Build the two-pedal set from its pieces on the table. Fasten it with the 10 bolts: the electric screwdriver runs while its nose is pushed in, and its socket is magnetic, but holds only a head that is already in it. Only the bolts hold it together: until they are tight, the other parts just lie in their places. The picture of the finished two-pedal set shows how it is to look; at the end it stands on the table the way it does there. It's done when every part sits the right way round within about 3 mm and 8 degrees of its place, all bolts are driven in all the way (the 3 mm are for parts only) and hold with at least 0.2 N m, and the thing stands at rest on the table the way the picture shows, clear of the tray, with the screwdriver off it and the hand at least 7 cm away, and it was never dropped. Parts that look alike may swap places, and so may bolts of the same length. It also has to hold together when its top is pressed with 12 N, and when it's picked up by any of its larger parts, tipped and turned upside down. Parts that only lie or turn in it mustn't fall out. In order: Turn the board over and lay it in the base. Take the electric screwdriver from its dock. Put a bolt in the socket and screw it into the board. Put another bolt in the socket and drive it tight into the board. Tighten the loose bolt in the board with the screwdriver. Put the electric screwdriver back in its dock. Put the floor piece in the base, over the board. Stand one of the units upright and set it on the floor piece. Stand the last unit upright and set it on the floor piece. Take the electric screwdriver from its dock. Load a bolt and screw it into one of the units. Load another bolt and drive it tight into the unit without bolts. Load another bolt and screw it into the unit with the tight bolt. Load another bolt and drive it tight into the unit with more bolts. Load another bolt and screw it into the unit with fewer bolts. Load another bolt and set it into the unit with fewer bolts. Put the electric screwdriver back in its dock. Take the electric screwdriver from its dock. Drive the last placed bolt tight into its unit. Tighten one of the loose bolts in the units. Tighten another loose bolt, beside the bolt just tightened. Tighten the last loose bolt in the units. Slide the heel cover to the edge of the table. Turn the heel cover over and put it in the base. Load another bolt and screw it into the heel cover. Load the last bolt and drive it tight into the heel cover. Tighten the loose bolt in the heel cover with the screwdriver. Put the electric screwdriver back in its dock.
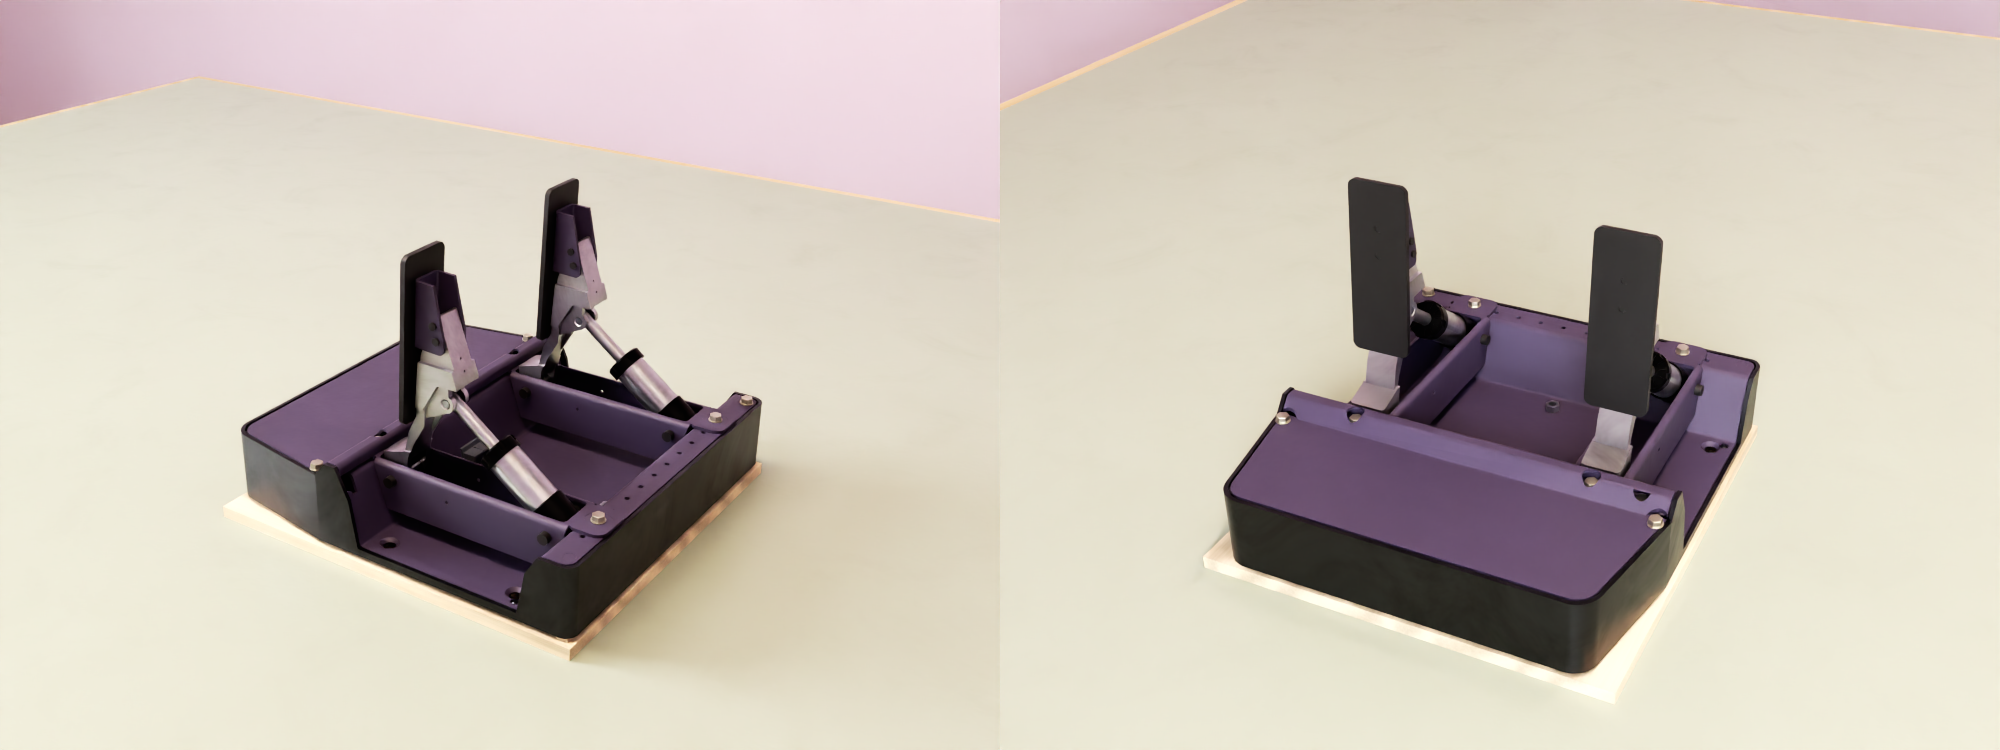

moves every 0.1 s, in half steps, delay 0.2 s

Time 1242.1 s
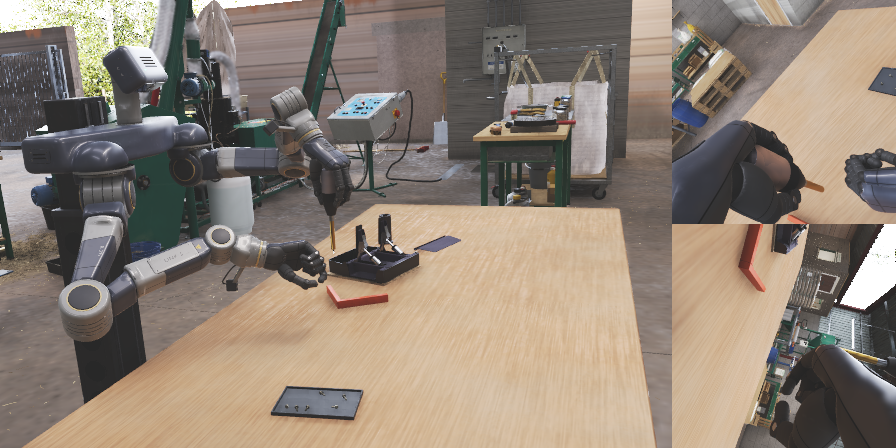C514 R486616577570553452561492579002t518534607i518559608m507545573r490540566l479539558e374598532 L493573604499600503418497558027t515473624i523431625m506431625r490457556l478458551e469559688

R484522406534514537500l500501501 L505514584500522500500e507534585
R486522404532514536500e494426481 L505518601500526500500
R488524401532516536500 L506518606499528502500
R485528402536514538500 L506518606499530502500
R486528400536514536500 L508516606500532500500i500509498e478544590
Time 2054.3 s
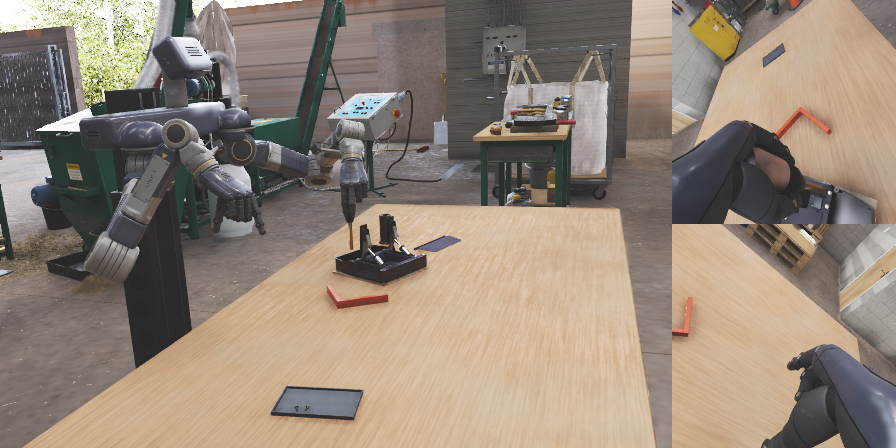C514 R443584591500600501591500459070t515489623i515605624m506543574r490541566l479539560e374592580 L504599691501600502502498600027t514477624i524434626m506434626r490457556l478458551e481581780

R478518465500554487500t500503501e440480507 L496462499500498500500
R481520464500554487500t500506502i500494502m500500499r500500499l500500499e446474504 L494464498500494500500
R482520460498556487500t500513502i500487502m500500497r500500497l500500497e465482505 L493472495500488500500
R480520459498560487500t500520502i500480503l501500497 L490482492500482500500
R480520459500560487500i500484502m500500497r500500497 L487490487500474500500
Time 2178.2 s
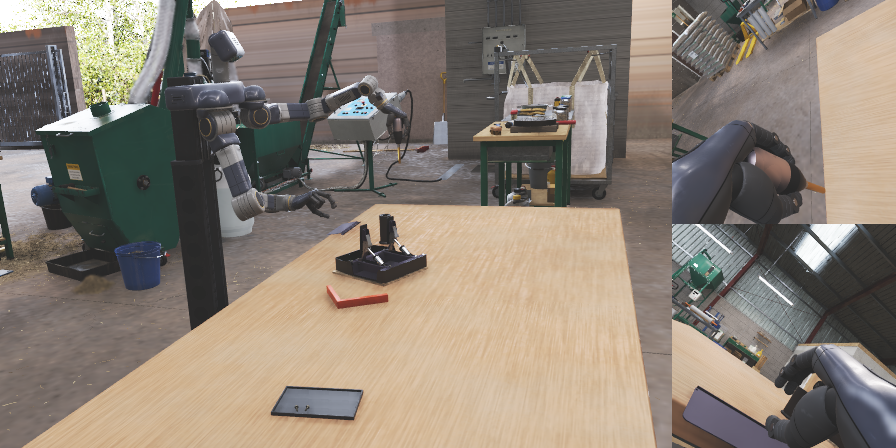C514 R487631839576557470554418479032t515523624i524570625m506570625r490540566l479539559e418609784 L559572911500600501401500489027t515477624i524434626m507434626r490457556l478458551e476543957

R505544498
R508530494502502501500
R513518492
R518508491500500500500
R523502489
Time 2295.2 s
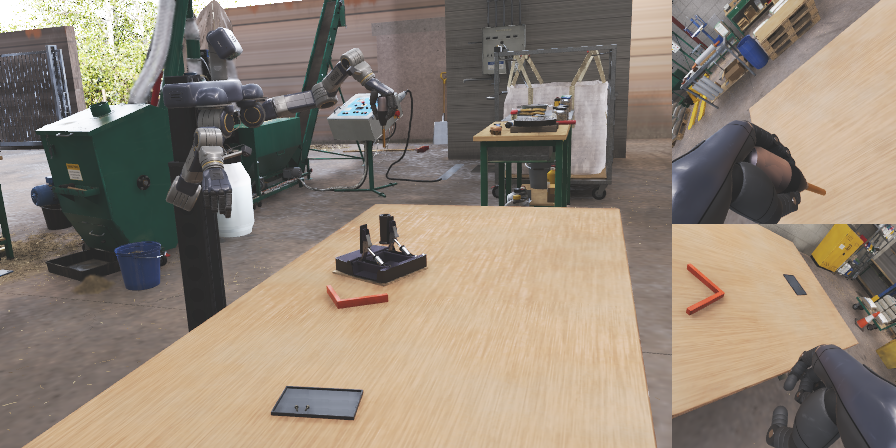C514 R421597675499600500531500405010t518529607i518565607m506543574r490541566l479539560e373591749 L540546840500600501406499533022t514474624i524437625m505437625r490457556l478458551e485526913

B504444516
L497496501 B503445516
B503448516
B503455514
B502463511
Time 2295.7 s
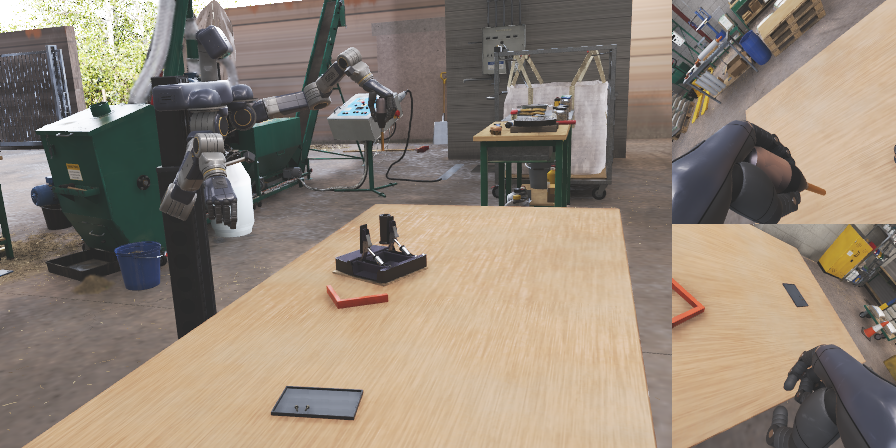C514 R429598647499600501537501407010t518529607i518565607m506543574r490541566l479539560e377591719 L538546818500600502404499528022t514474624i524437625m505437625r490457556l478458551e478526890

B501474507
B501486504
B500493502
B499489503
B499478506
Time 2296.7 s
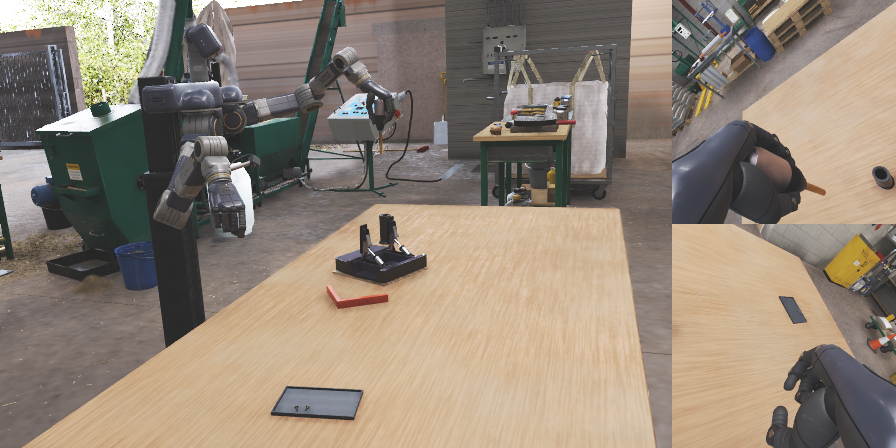C514 R437598619499600500543501410010t518529607i518565607m506543574r490541566l479539560e380591687 L534546797500600502402499522022t513474624i523437625m505437625r490457556l478458551e471526864

B498446515
R499496504 B498451513
B498458512
B498467509
L497496509 B499478506
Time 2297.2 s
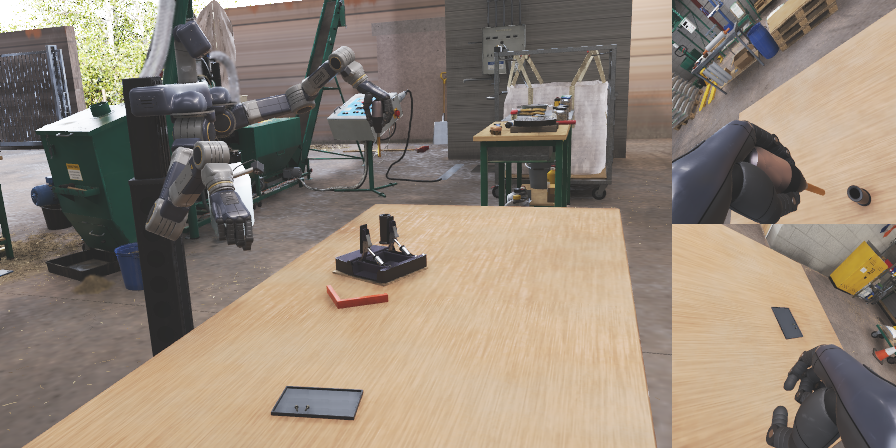C514 R444598594499600501547501412010t518529607i518565607m506543574r490541566l479539560e384591660 L532546777499600502401499516022t513474624i523437625m505437625r490457556l478458551e465526841

B499490503
Lt503480494 B499493502
B497486504
B495474508
B494462512
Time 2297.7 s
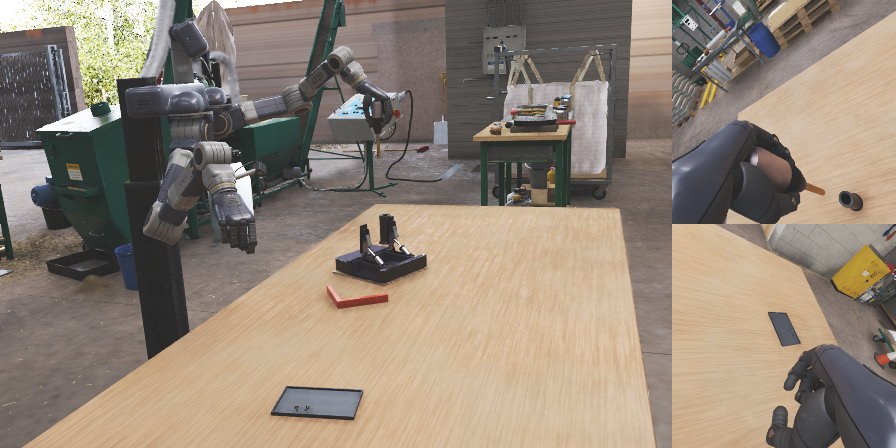C514 R446597589499600500549500413010t518529607i518565607m506543574r490541566l479539560e384591653 L531546774499600501401499515022t513474624i523437625m505437625r490457556l478458551e463526836

B493453514
B491447516
B491445517
Lt502480494 B491446517
B492450515
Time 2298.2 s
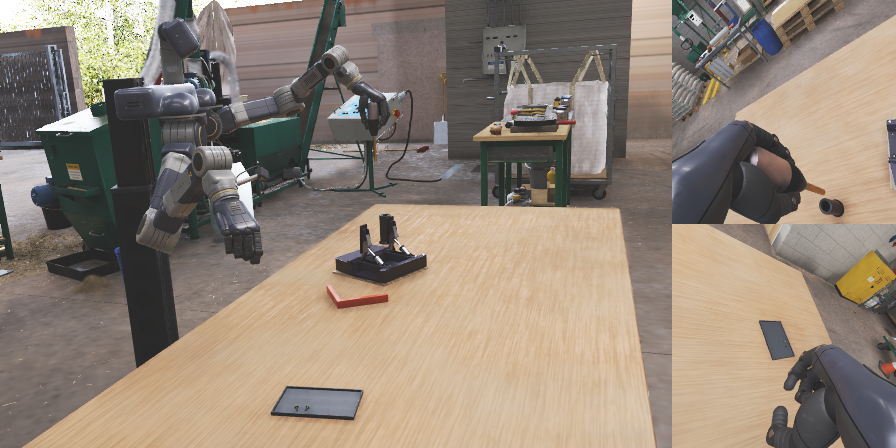C514 R451598568499600500553501415010t518529607i518565607m506543574r490541566l479539560e386591633 L527546757499600502401499510022t514474624i523437625m505437625r490457556l479458551e457526818

B493455514
B494463511
B495474508
B497486504
B499493502
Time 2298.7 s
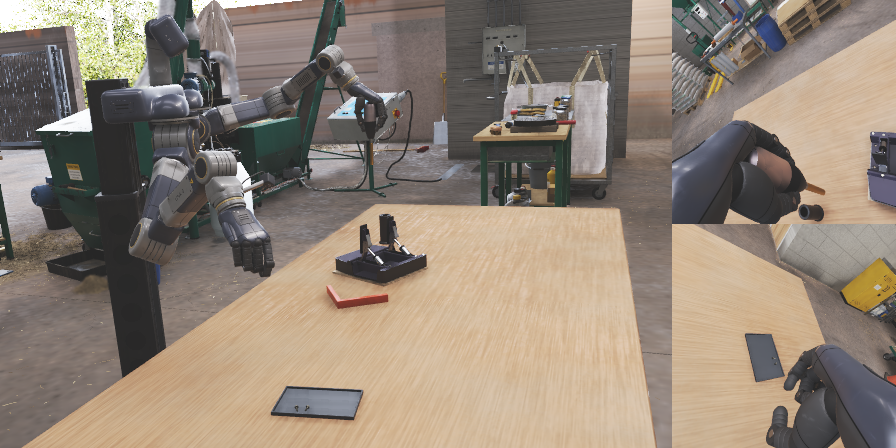C514 R458598547499600501558501418010t518529607i518565607m506543574r490541566l479539560e391591605 L524546739499600502400499505022t514474624i523437625m505437625r490457556l479458551e450526795

B497489504
B494478508
B490465511
B488455513
B486448515
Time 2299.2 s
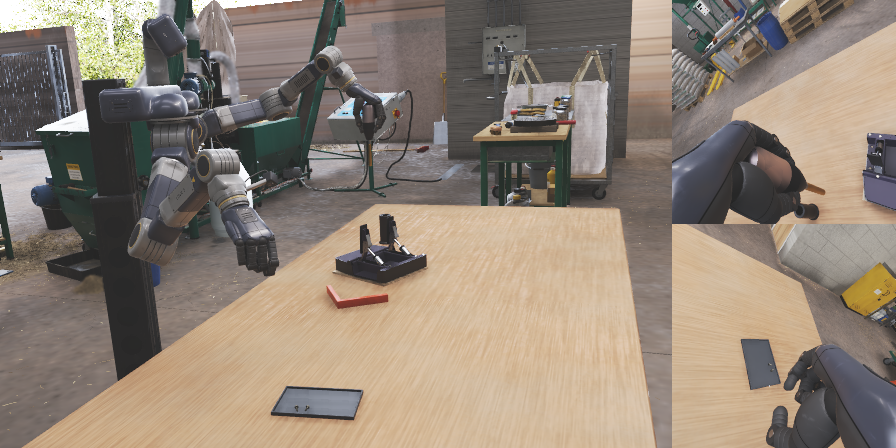C514 R460596543499600499559500419010t518529607i518565607m506543574r490541566l479539560e391591599 L523547737499600501400499502022t514474624i523437625m505437625r490457556l478458551e448526790

B485445516
B485445517
B486448517
B488454515
B490463511
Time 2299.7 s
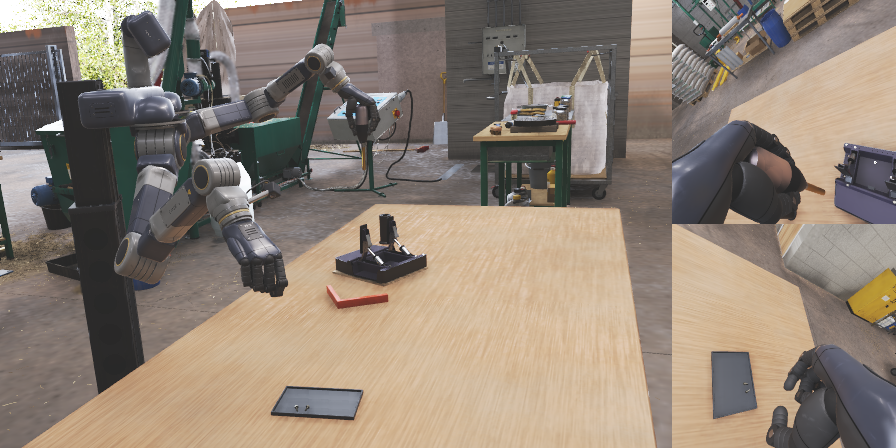C514 R467598515499600500564501423010t518529607i518565607m506543574r490541566l479539560e395591567 L516546712499600502400499496022t514474624i523437625m505437625r490457556l478458551e438526761

B492473508
B495484505
hold
hold
hold
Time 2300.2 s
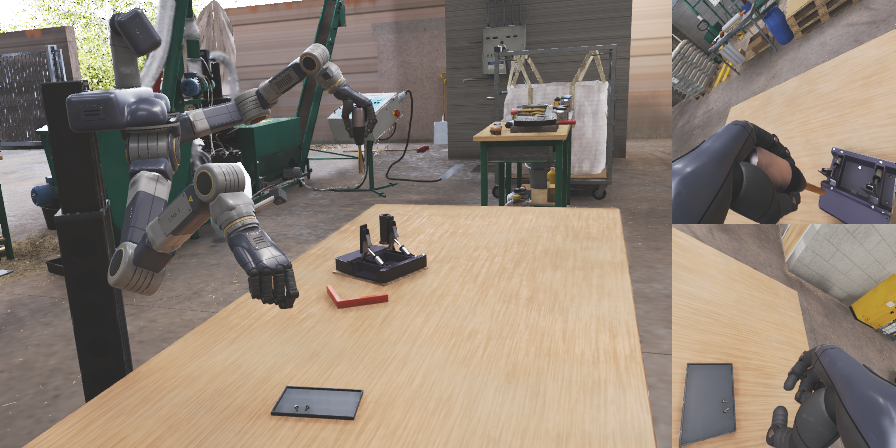C514 R471598504499600500566501425010t518529607i518565607m506543574r490541566l479539560e397591555 L514546703499600502400499493022t514474624i523437625m505437625r490457556l479458551e434526750

hold
hold
hold
Lm501510495
hold
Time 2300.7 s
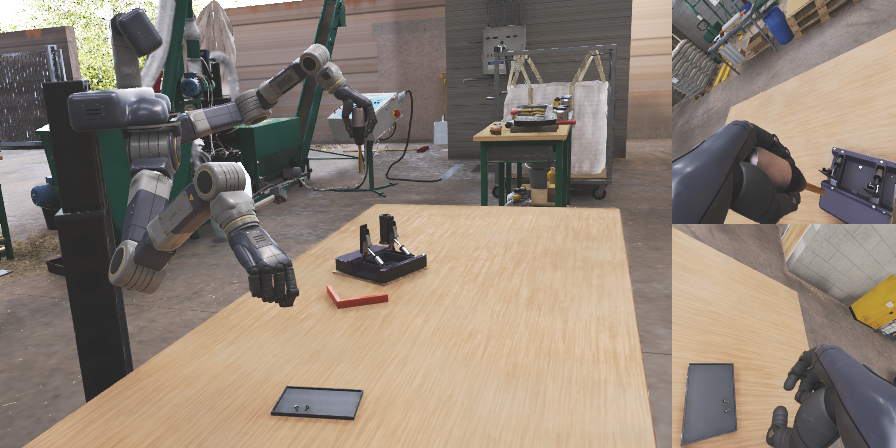C514 R471598505499600500566501425010t518529607i518565607m506543574r490541566l479539560e397591555 L514546704499600502400499493022t514474624i523437625m505437625r490457556l479458551e435526750

hold
hold
hold
hold
hold
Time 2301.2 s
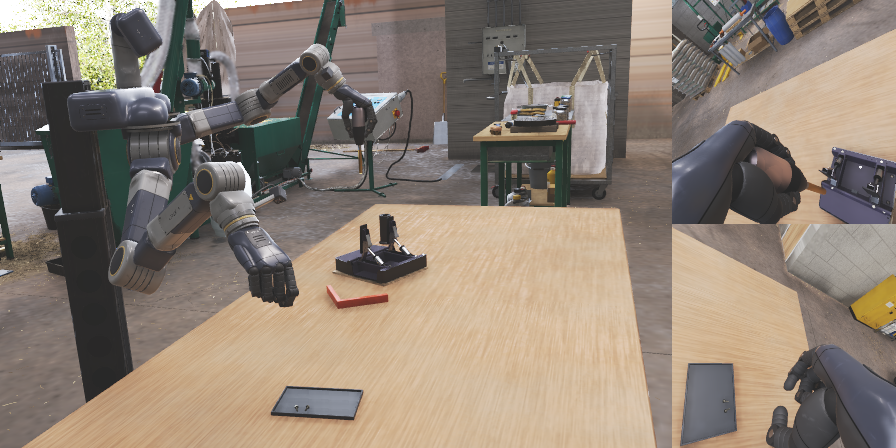C514 R471597505499600500566501425010t518529607i518565607m506543574r490541566l479539560e397591555 L514546704499600502400499493022t514474624i523437625m507437625r490457556l479458551e435526750

R497498501
R497508501 L497506503
R497524501e503526499 L497524501e501528498
R497540501e501544496 L497540501e501546496
R497550501e502556494 L496548501e501554496
R497552501e502560494 L496550501e499556496
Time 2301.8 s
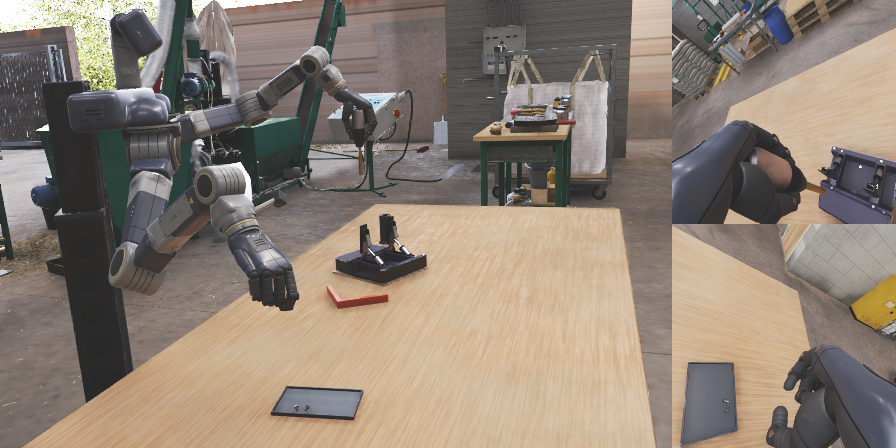C514 R470602505499600500566501425010t518529607i518565607m506543574r490541566l479539560e397596555 L514550704499600502400499493022t514474624i523437625m507437625r490457556l479458551e435531750

R496552501e503562492 L496552501e499556496
R497546501e501558490 L497546503e499548496
R497536501e502548488 L497534503e498538495
R497520501e502532488 L497518503
Le499506496
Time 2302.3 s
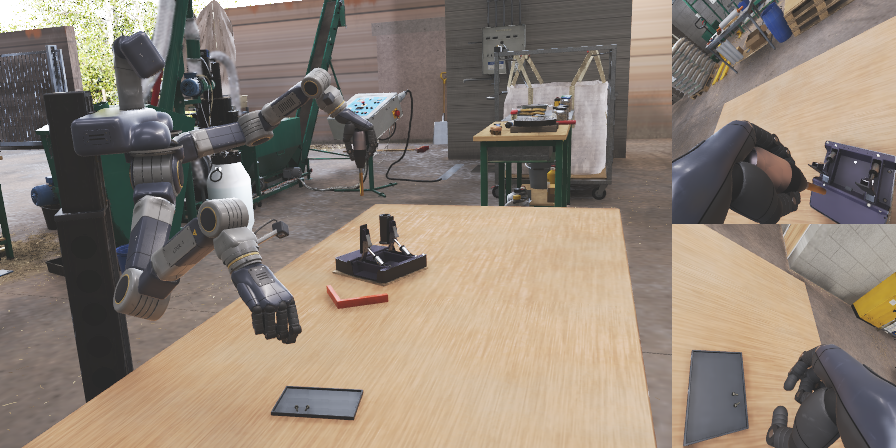C514 R470615505499600500566501425010t518529607i518565607m506543574r490541566l479539560e397607556 L514563704499600502400499493022t514474624i523437625m507437625r490457556l479458551e435543750

hold
Lt503480494
hold
L497498501
hold
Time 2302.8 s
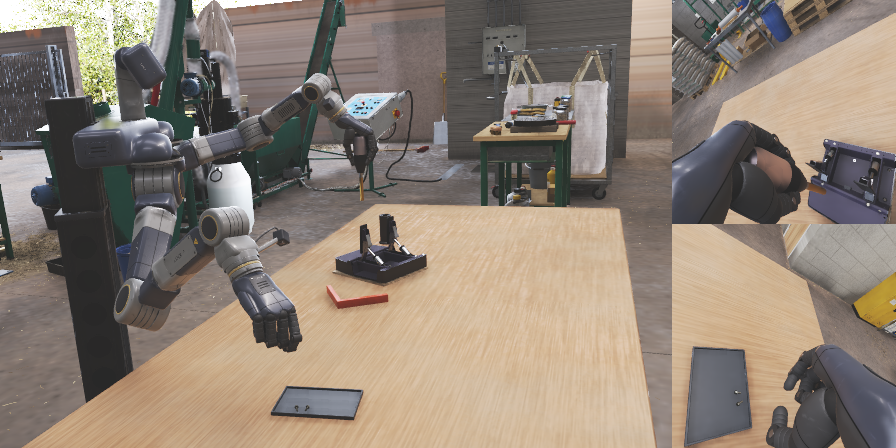C514 R470617505499600500566501425010t518529607i518565607m506543574r490541566l479539560e397611555 L514566704499600502400499493022t514474624i523437625m507437625r490457556l478458551e435546750

hold
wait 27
Lm499511495
hold
hold
hold
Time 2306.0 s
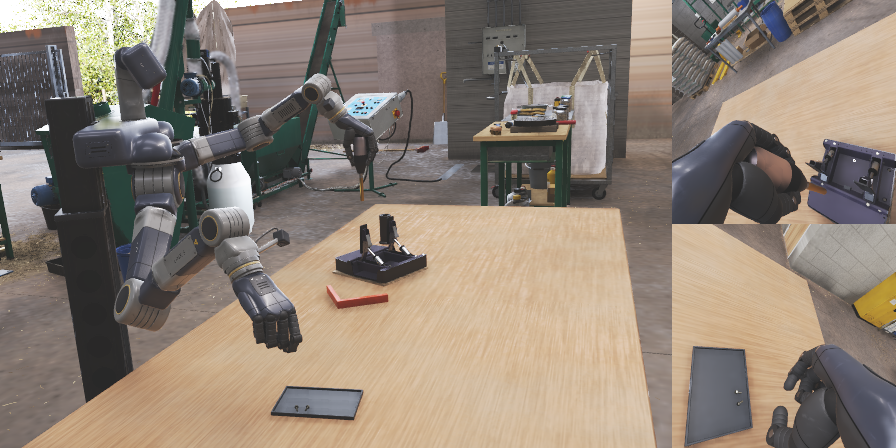C514 R470618505499600500566501425010t518529607i518565607m506543574r490541566l479539560e397611555 L514566704499600502400499493022t514474624i523437625m507437625r490457556l479458551e435546750

hold
hold
hold
Li499510497
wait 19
Lt503480494
Li498511496
hold
hold
hold
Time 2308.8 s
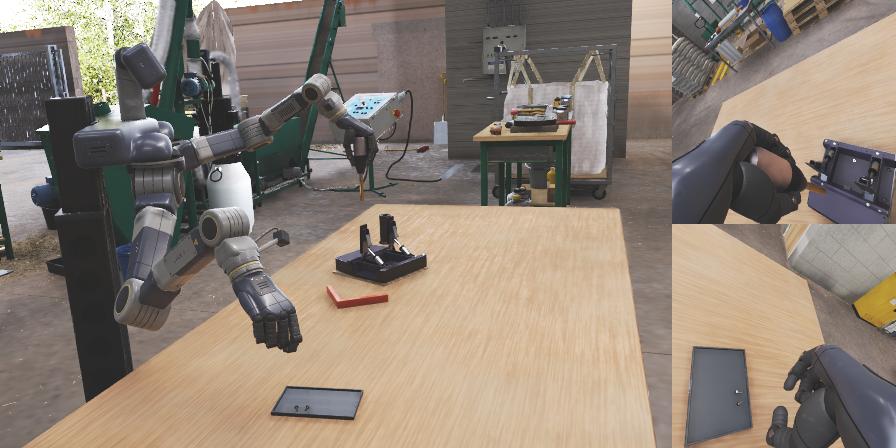C514 R470618505499600500566501425010t518529607i518565607m506543574r490541566l479539560e397611555 L514566704499600502400499493022t515474624i524437625m506437625r490457556l478458551e435546750

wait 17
Lt503479494
hold
hold
Li498511497
hold
hold
hold
hold
hold
hold
hold
Lm499510496
hold
hold
Lt502480494
hold
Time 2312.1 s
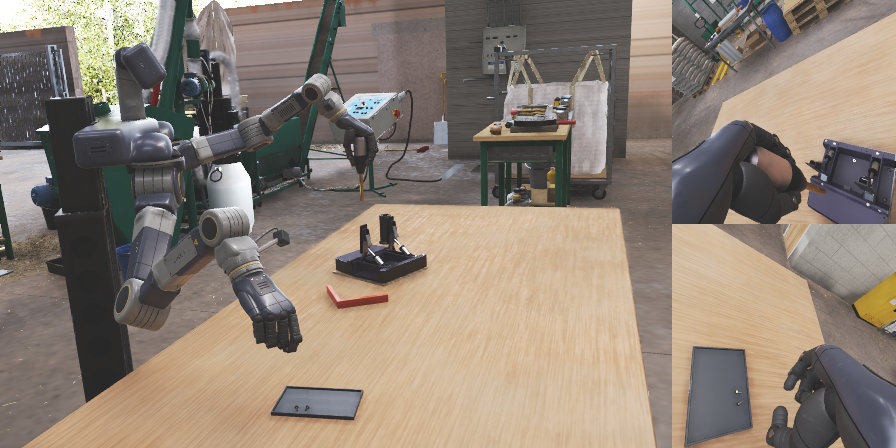C514 R470618505499600500566501425010t518529607i518565607m506543574r490541566l479539560e397611555 L514566704499600502400499493022t515474624i524437626m506437625r490457556l479458551e435546750

hold
hold
hold
hold
Li498511496
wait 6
Lt501479494
hold
hold
hold
hold
hold
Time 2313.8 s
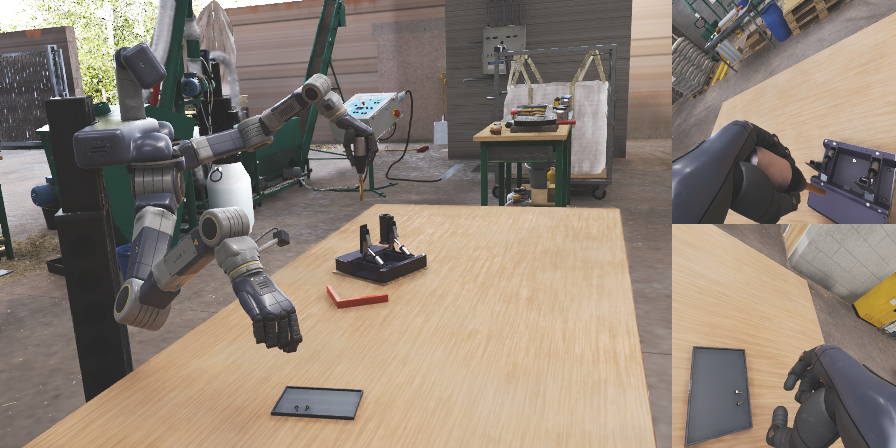C514 R470618505499600500566501425010t518529607i518565607m506543574r490541566l479539560e397611555 L514566704499600502400499493022t514474624i524437625m505437625r490457556l479458551e435546750

hold
hold
hold
hold
hold
Lt503480494
hold
hold
hold
hold
hold
hold
hold
hold
hold
Lt502479494
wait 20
Lm501510496
hold
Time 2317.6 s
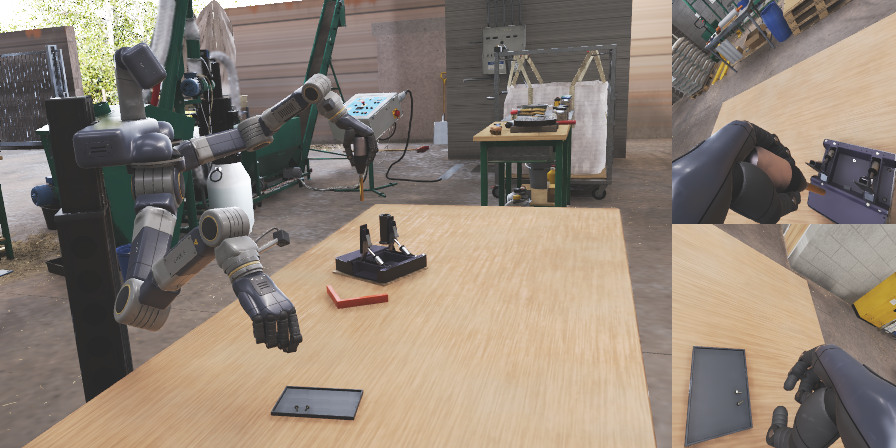C514 R470618505499600500566501425010t518529607i518565607m506543574r490541566l479539560e397611555 L514566704499600502400499493022t514474624i524437625m505437625r490457556l479458551e435546750

hold
hold
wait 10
Lm499510495
hold
hold
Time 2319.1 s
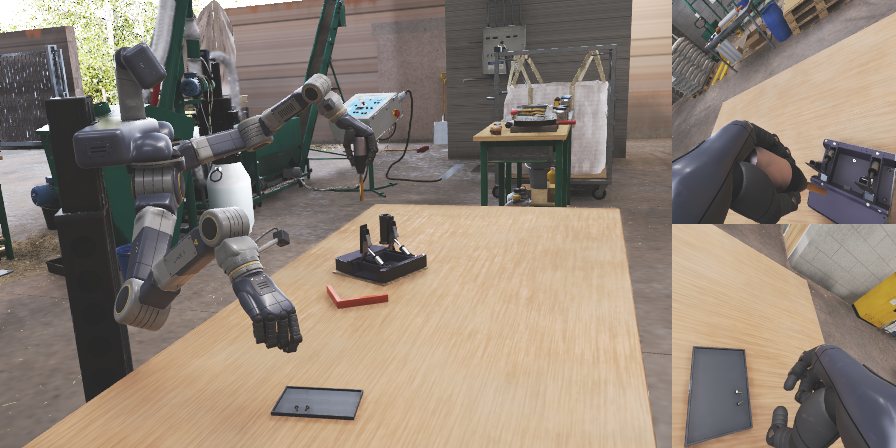C514 R470618505499600500566501425010t518529607i518565607m506543574r490541566l479539560e397611555 L514566704499600502400499493022t514474624i524437625m507437625r490457556l479458551e435546750

hold
hold
hold
Lt503480494
hold
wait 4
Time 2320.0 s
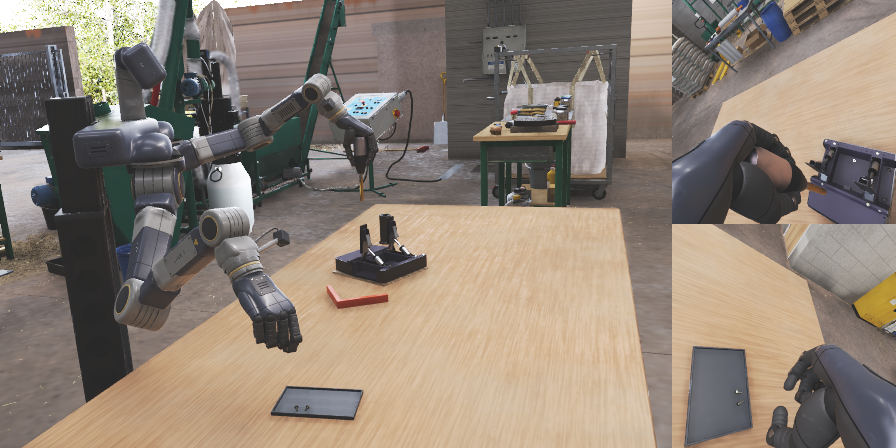C514 R470618505499600500566501425010t518529607i518565607m506543574r490541566l479539560e397611555 L514566704499600502400499493022t514474624i524437625m507437625r490457556l478458551e435546750

hold
hold
hold
hold
hold
hold
hold
hold
hold
hold
hold
hold
Lt503479494
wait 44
Lt502479494
hold
hold
hold
hold
hold
hold
hold
hold
hold
hold
hold
hold
hold
hold
hold
hold
hold
hold
hold
hold
hold
hold
hold
hold
hold
hold
Lt503479494
hold
hold
hold
hold
hold
hold
hold
hold
hold
hold
hold
hold
hold
hold
hold
hold
hold
hold
hold
hold
hold
hold
Lt502479494
hold
hold
hold
hold
R497496501500502500500t500501499
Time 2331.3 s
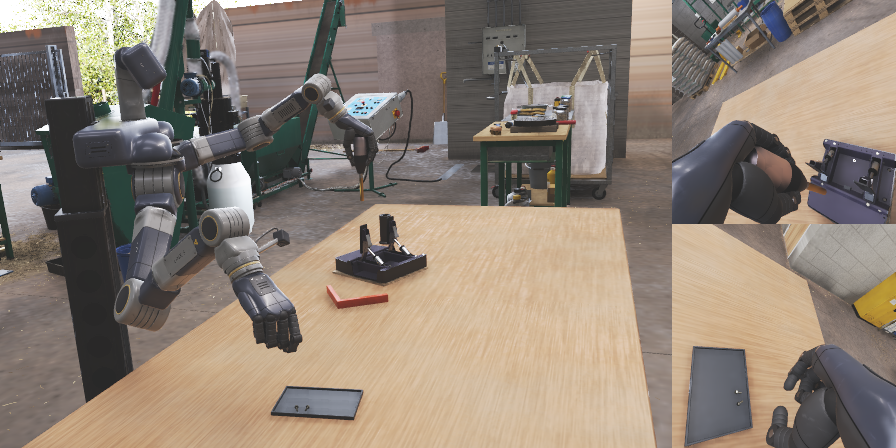C514 R470618505499600500566501425010t518529607i518565607m506543574r490541566l479539560e397611555 L514566704499600502400499493022t514474624i524437625m507437625r490457556l479458551e435546750

R499486504499512497500t500503498i500498499l500500499e516506501
R501476504497524497500t500506497i501495498m500500497r500500497l500500498e530508504 Lm499511495
R504468506497538497500t501511496i502490496l500500497
R507462505496548494500t501511496i502490496m500500497
R506470506496554494500t501512495i502489495m500500497r500500497l501500497
R506480506496556494500t501508497i501493497m500500497
